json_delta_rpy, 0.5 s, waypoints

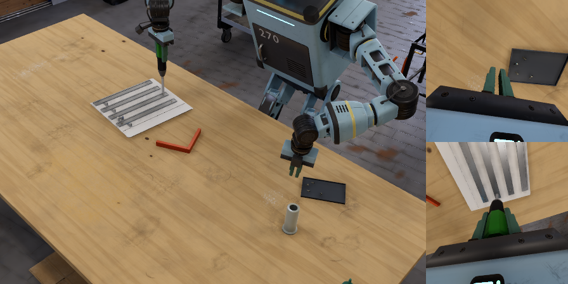R 390 -356 955, 0 1 -100, -18 -98 -1, 33. L 435 346 824, -8 -10 -99, -39 92 -6, 9. Base. Camera 1605 1013 2036, -58 -51 -64, -68 73 3

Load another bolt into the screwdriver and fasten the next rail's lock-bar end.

{"right": {"position": {"x": -0.1, "y": -0.6, "z": 1.8}, "grip": 0.00}, "left": {"position": {"x": -18.3, "y": 90.8, "z": -11.4}, "rotation": {"roll": 5.4, "pitch": -4.2, "yaw": -10.7}, "grip": 0.09}, "base": {"forward": 0.1, "left": 0.0, "turn_left": 0.0}}
